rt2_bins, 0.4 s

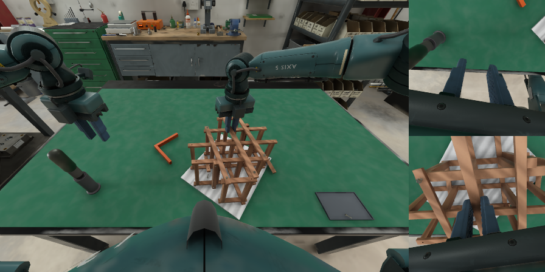R 508 -93 201, 0 0 -100, 24 -97 0, 13. L 401 290 272, 0 0 -100, -18 -98 0, 32. Base. Head 0 45. Camera 111 0 558, 71 0 -71, 0 -100 0

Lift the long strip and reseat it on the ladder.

0 128 128 124 128 128 128 255 128 128 128 128 128 128 180 128 128 128 128 128
